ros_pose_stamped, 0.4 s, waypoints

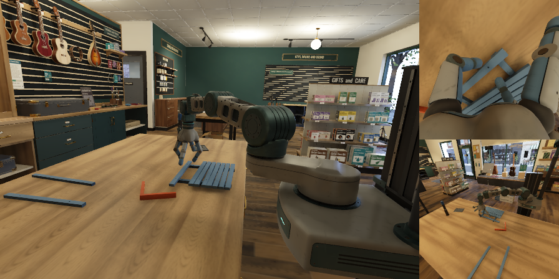R 561 -480 57, 0 0 -100, -100 0 0, 46, tips 0 -32 158, 124 0 138, 0 32 157, -124 0 138. Base. Camera 277 583 398, 16 -96 -21, -99 -17 4
pose: {position: {x: 0.5609, y: -0.4798, z: 0.0570}, orientation: {x: 0.706, y: -0.708, z: 0.000, w: 0.002}}
gripper: {position: 0.0457}
thumb: {thumb_x: 0.0000, thumb_y: -0.0324, thumb_z: 0.1577}
index: {index_x: 0.1238, index_y: 0.0000, index_z: 0.1383}
middle: {middle_x: 0.0000, middle_y: 0.0323, middle_z: 0.1572}
ring: {ring_x: -0.1236, ring_y: 0.0000, ring_z: 0.1384}
base: {forward: 0.0000, left: 0.0000, turn_left: 0.000}

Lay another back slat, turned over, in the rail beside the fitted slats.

pose: {position: {x: 0.5609, y: -0.4787, z: 0.0277}, orientation: {x: 0.706, y: -0.708, z: 0.000, w: 0.002}}
gripper: {position: 0.0463}
thumb: {thumb_x: 0.0000, thumb_y: -0.0327, thumb_z: 0.1578}
index: {index_x: 0.1243, index_y: 0.0000, index_z: 0.1381}
middle: {middle_x: 0.0000, middle_y: 0.0320, middle_z: 0.1576}
ring: {ring_x: -0.1240, ring_y: 0.0000, ring_z: 0.1381}
